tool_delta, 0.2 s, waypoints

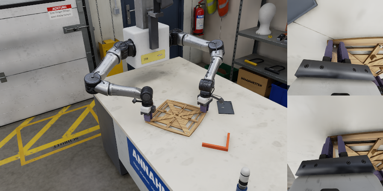R -25 869 1200, 0 100 0, 44 0 90, 17. L 336 870 1266, 0 100 0, -70 0 -71, 17. Base. Camera 896, -3 51 86, 100 6 0

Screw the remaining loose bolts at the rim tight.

R500500500500500500500 L500500500500500444500 B500500500
